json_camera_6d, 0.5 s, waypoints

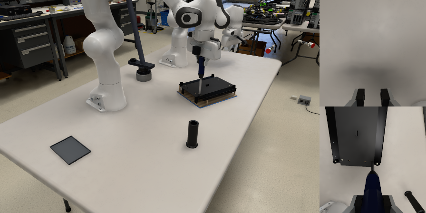R 204 -215 1109, 1 87 49, 55 41 -73, 29. L 504 -403 1617, 1 86 51, -79 32 -52, 24. Camera 1375, -1 -86 -51
{"right": {"position": [0.204, -0.215, 1.109], "rotation": [0.834, -0.281, 0.474, 0.551, 0.408, -0.728], "gripper": 0.029}, "left": {"position": [0.504, -0.403, 1.617], "rotation": [0.607, 0.401, -0.686, -0.794, 0.321, -0.516], "gripper": 0.024}}

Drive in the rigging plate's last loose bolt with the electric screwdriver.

{"right": {"position": [0.203, -0.211, 1.114], "rotation": [0.833, -0.288, 0.472, 0.553, 0.424, -0.717], "gripper": 0.000}, "left": {"position": [0.503, -0.403, 1.617], "rotation": [0.607, 0.401, -0.686, -0.794, 0.321, -0.516], "gripper": 0.024}}
